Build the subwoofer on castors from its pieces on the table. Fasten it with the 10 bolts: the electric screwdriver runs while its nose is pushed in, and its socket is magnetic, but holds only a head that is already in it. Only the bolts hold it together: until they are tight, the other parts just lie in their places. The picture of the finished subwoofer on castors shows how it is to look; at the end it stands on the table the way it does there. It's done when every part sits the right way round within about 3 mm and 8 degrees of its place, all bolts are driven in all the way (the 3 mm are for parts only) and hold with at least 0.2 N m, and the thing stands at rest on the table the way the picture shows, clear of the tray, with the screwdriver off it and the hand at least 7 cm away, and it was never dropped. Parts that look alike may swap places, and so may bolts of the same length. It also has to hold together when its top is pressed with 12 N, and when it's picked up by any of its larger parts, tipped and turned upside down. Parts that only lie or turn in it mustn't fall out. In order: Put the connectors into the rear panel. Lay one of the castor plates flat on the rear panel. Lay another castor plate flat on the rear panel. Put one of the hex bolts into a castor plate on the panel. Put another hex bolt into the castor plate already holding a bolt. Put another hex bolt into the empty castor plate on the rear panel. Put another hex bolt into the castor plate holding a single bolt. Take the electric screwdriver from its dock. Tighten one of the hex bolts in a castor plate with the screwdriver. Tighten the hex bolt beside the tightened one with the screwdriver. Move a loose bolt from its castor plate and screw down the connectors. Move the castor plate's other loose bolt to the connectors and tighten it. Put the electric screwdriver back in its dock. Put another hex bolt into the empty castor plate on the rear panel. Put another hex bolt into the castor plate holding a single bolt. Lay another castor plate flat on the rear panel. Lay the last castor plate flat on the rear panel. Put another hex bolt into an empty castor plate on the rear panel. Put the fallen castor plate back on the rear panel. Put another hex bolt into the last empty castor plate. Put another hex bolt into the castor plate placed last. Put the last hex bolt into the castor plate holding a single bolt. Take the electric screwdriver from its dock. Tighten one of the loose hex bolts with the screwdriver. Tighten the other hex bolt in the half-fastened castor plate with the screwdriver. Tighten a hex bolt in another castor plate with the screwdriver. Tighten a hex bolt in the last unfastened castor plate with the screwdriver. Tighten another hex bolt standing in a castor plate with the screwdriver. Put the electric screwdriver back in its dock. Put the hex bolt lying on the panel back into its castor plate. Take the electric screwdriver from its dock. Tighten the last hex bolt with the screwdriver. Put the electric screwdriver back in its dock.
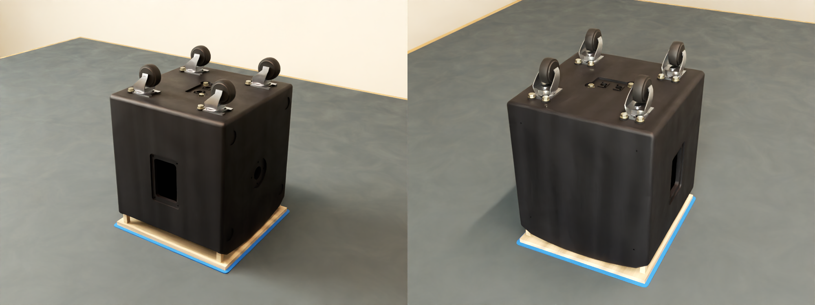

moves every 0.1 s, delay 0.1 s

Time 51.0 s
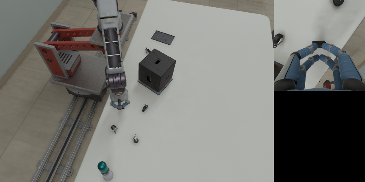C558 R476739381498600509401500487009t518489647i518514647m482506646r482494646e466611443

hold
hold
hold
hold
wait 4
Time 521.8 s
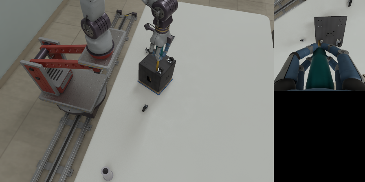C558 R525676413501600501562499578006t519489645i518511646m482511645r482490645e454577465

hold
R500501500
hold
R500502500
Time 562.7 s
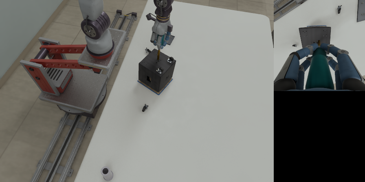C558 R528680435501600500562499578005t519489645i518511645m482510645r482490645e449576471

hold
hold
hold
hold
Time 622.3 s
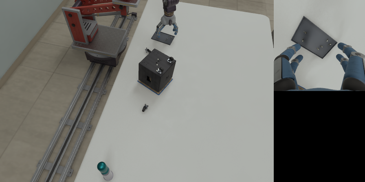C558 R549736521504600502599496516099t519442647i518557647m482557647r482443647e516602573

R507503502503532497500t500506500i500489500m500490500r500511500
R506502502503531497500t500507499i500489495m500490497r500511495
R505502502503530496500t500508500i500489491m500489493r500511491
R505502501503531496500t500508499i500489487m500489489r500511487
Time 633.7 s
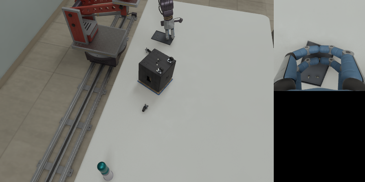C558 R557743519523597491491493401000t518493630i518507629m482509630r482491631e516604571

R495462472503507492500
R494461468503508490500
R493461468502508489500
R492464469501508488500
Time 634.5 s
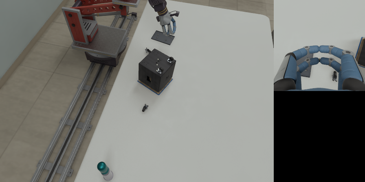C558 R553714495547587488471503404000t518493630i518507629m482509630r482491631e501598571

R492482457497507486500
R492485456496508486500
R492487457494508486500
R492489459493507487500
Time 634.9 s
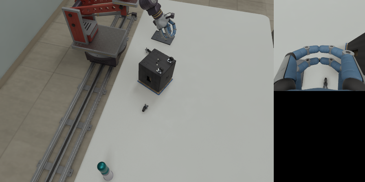C558 R550705477562576479462506408000t518493630i518507629m482509630r482491631e496602565

R492489458492507487500
R491489456491508486500
R489491454490509486500
R489493454489509486500
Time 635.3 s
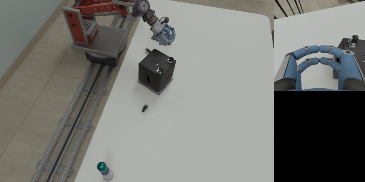C558 R548700459572560465453505412000t518493630i518507629m482509630r482491631e492609557

R489494455488509486500
R491496459488509488500
R493499465489508490500
R496500473491506492500
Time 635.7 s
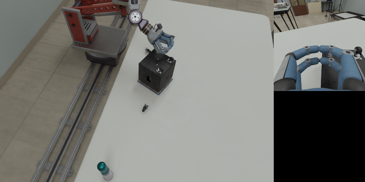C558 R544697440576539448443502418000t518493630i518507629m482509630r482491631e489618549

R497501481494505494500
R498501488496504496500
hold
hold
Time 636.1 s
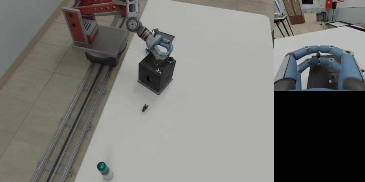C558 R542697431575527440438500422000t518493630i518507629m482509630r482491630e489624545

hold
hold
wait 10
R499502500i500498499m500496498r500504498
R499505500t500501499
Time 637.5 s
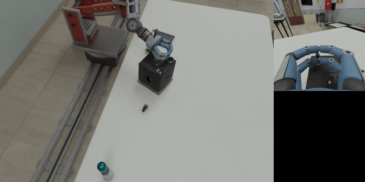C558 R542697430575526439437499422000t518493630i518507629m482509630r482491630e489625544

R499507500t500501500i500499500
R500507500t500500501m500497499r500503499
R500506500t500500501
R500505500t500500499
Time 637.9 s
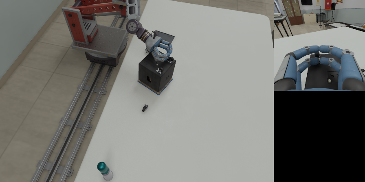C558 R542699430575526439437499422000t518493630i518507630m482509631r482491631e489626544

Rt500500499i500499499
hold
hold
Rr500502499
hold
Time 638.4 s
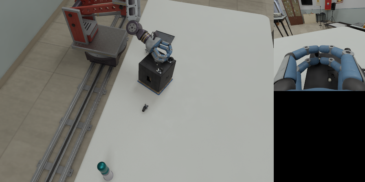C558 R542700430575526439437499422000t518493630i518507630m482509631r482491631e489627543

hold
hold
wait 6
R500501500
R500502500
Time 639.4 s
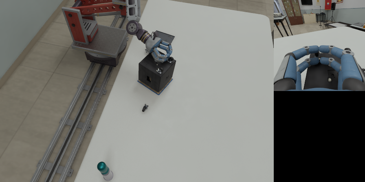C558 R542700430575526439437499422000t518493630i518507630m482509631r482491631e489627543

R500502500
R500502500
hold
R501502500
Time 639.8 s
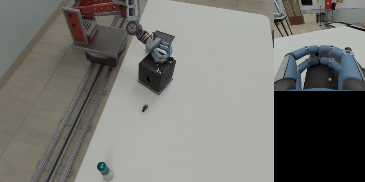C558 R542701430575526439437499422000t518493630i518507630m482509631r482491631e489627543

hold
hold
R500500500
hold
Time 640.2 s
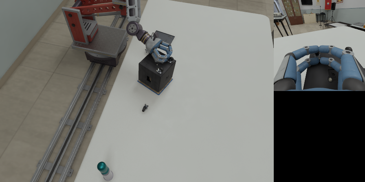C558 R542702430575526439437499422000t518493630i518506629m482509631r482491631e489627543

hold
hold
hold
hold
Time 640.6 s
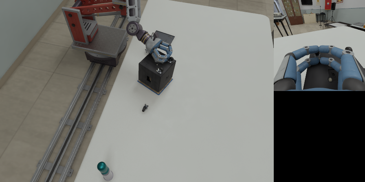C558 R542702430575526439437499422000t518493630i518506629m482509631r482491631e489627543

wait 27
R500501500
hold
R500501500
hold
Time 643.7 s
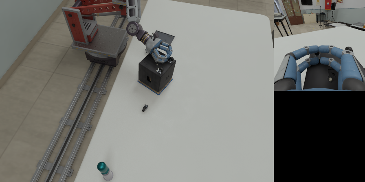C558 R542702430575526439437499422000t518493630i518506629m482509631r482491631e489627543

hold
hold
hold
hold
hold
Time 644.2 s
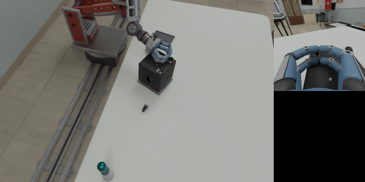C558 R542702430575526439437499422000t518493630i518506629m482509631r482491631e489628543

hold
hold
hold
hold
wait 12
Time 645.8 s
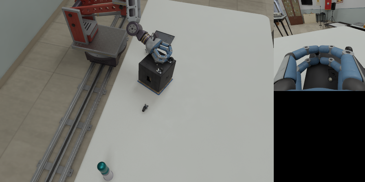C558 R542702430575526439437499422000t518493630i518506629m482509631r482491631e489628543

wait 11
R500501500
hold
R499501500
hold
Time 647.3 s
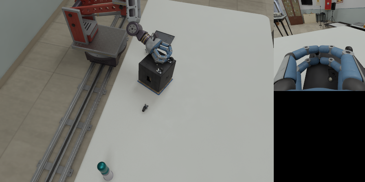C558 R542702430575526439437499422000t518493630i518506629m482509631r482491631e489628542

hold
Ri500501501m500498499
Rt500498501i500502501m500500499r500500499
Rt500497501i500504501m500502500r500498500
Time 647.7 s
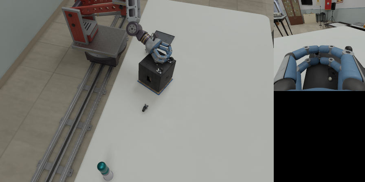C558 R542702430575526439437499422000t518493630i518506629m482509631r482491631e489628542

Rt500497501i500504501
Rm500502500r500498500
Rt500499500r500498500
Rr500498500
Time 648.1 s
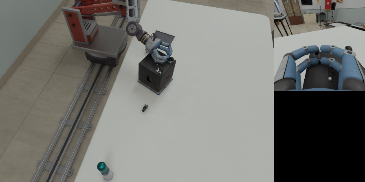C558 R542702430575526439437499422005t518490631i518510631m482510631r482490630e489628542

hold
Rr500498501
hold
hold
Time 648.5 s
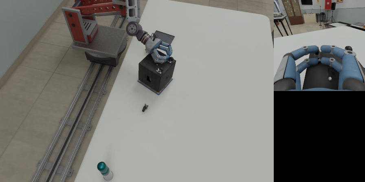C558 R542702430575526439437499422005t518489630i518511631m482511631r482489630e489628542

hold
hold
hold
Rr500499501
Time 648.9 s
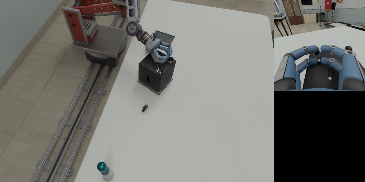C558 R542702430575526439437499422006t518489630i518511631m482511631r482489630e489628542

hold
hold
hold
Rr500499501
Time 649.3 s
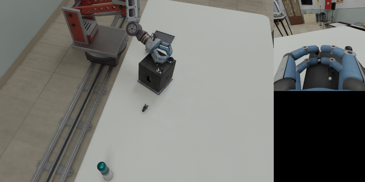C558 R542702430575526439437499422006t518489630i518511631m482511631r482489630e489628542

hold
hold
hold
hold
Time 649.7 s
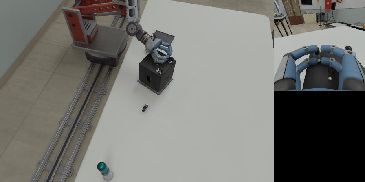C558 R542702430575526439437499422006t518489630i518511631m482511631r482489631e489628543

hold
hold
hold
hold
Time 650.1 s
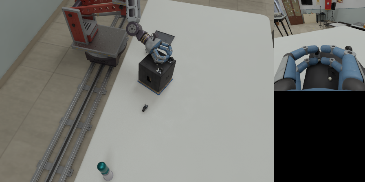C558 R542702430575526439437499422006t518489630i518511631m482511631r482489631e489628543

Rr500499501
hold
hold
hold
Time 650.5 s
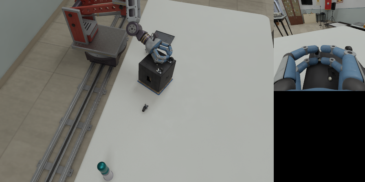C558 R542702430575526439437499422006t518489630i518511631m482511631r482489631e489628543

Rr500500501
hold
hold
hold
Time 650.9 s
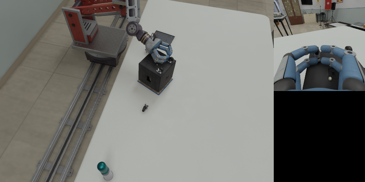C558 R542702430575526439437499422006t518489630i518511631m482511631r482489631e489628543

hold
hold
hold
hold
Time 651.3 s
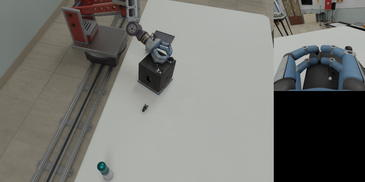C558 R542702430575526439437499422006t518489630i518511631m482511631r482489631e489628543

Rr500499500
hold
hold
hold
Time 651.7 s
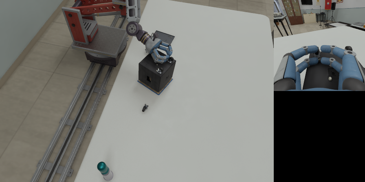C558 R542702430575526439437499422006t518489630i518511631m482511631r482489631e489628543

hold
hold
hold
hold
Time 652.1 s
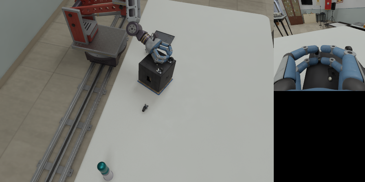C558 R542702430575526439437499422006t518489630i518511631m482511631r482489631e489628543

hold
hold
hold
hold
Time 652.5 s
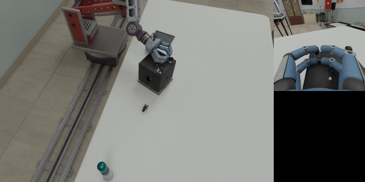C558 R542702430575526439437499422006t518489630i518511631m482511631r482489631e489628543

hold
hold
hold
hold
